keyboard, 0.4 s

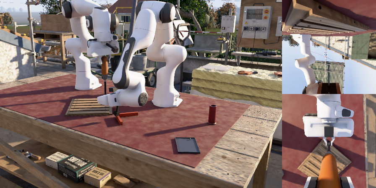R -198 262 1535, 6 100 -5, -68 0 -73, 34. L -189 459 1527, -72 16 67, -68 0 -73, 1. Camera 1341, 0 28 96, 100 -1 0

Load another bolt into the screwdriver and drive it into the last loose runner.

R> r4 s1 q6 x9 L> x1
